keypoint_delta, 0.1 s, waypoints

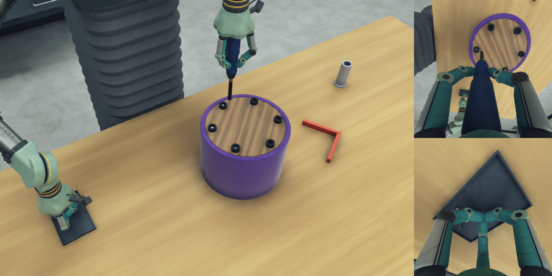R -396 970 532, 0 100 0, -63 0 -77, 0, tips 0 -7 133, 7 4 133, -7 4 132. L 64 601 771, -1 100 -2, 97 0 -24, 22, tips 0 19 146, 20 -13 147, -12 -6 146. Base. Camera 973, 0 76 65, 100 0 0

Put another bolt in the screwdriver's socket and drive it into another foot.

R500485500500500500500500500t500503498i495497497m504498497 L500500501485499501514499495t500475486i470520478m528515478 B500500500
